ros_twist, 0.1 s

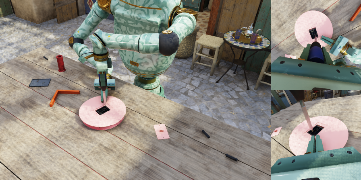R 427 -3 51, 76 54 -37, 58 -81 0, 5. L 457 29 202, 1 0 -100, -71 -70 -1, 37. Base. Camera 1134 675 836, -67 -45 -60, -57 82 1

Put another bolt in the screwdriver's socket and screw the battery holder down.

right_twist: {linear: {x: 0.000, y: 0.000, z: 0.000}, angular: {x: 0.00, y: 0.00, z: 0.00}}
right_gripper: {position: 0.007}
left_twist: {linear: {x: 0.008, y: 0.005, z: -0.046}, angular: {x: 0.00, y: 0.00, z: 0.00}}
left_gripper: {position: 0.027}
cmd_vel: {linear: {x: 0.000, y: 0.000}, angular: {z: 0.00}}
